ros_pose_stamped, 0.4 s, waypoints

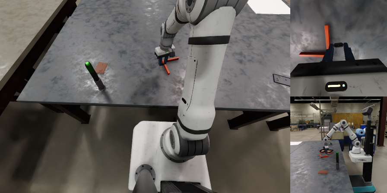R 560 59 84, 0 1 -100, -41 91 1, 28. Base. Camera -12 152 658, 48 2 -88, 4 -100 0
pose: {position: {x: 0.5598, y: 0.0591, z: 0.0840}, orientation: {x: -0.210, y: 0.978, z: 0.003, w: 0.001}}
gripper: {position: 0.0278}
base: {forward: 0.0000, left: 0.0000, turn_left: 0.000}

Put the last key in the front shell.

pose: {position: {x: 0.5888, y: -0.0634, z: 0.0870}, orientation: {x: 0.025, y: 1.000, z: 0.001, w: 0.000}}
gripper: {position: 0.0241}
